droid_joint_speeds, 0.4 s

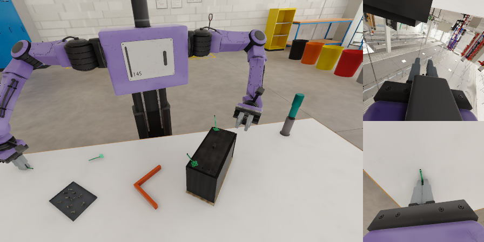R joints 86 131 53 102 -81 -59 105, 112 -628 774, 1 0 -100, 89 -45 1, 4. L joints 81 92 56 122 61 -46 29, 448 241 993, 67 -74 6, 74 66 -7, 20. Torso joints 788. Base. Camera 824 -102 1334, -79 25 -56, 33 94 -4

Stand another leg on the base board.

[-0.09, 0.09, 0.21, 0.13, 0.12, -0.19, 0.04, 1.00, 0.07, -0.08, 0.09, 0.01, -0.39, 0.11, 0.08, 0.79, 0.013, 0.000, 0.000, 0.000]
